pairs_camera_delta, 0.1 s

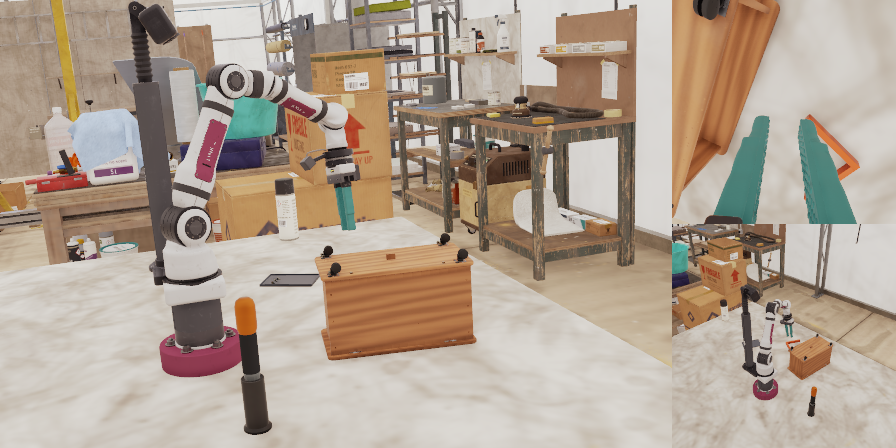R 28 2 1718, 14 99 6, -40 0 92, 23. Camera 608, -8 -97 -22

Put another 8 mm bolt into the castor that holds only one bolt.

position x=-9 y=+3 z=+55 rotation rx=-1.0 ry=-12.1 rz=-0.9
